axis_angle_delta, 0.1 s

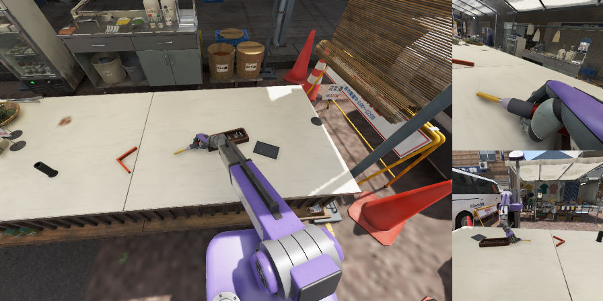R 711 294 782, 0 52 -86, 89 39 24, 10, tips 15 37 119, 21 66 123, 4 58 121, -13 58 120, -28 60 108. Base. Head -5 54. Camera 29 165 1653, 58 -5 -81, -9 -100 0

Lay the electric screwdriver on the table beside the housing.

position: 0.0 0.0 0.1; gripper: 0.7; thumb: 0.1 0.2 -0.1; index: 0.0 0.0 0.0; middle: 0.0 -0.1 0.0; ring: 0.0 -0.1 0.0; little: 0.0 0.0 0.0
base: 0.0 0.0 0.0
